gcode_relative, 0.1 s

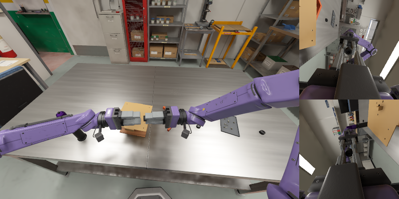R 399 -10 206, -1 100 0, 0 0 -100, 24. L 402 34 207, 0 -100 0, 0 0 100, 36. Base. Head -3 45. Camera 131 -4 587, 71 -3 -71, -5 -100 0

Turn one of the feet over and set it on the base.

T1 G91 G1 X0.0 Y0.0 Z0.0 A0.0 B0.0 C0.0 S0.0
T2 G91 G1 X-0.2 Y-3.2 Z-0.1
